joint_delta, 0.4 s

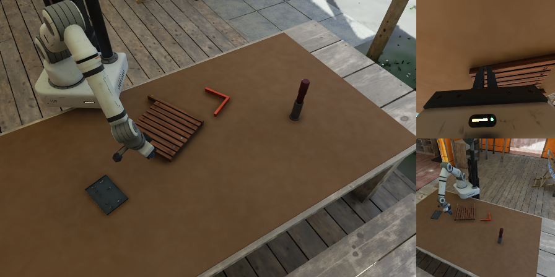R joints -42 45 102 31 41 55, 407 410 825, -27 21 -94, -62 -79 0, 6. Torso joints 495. Base. Camera 1133 662 1849, -62 -2 -78, -4 100 1

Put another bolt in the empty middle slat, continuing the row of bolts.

R338485500232435876494 B500500500
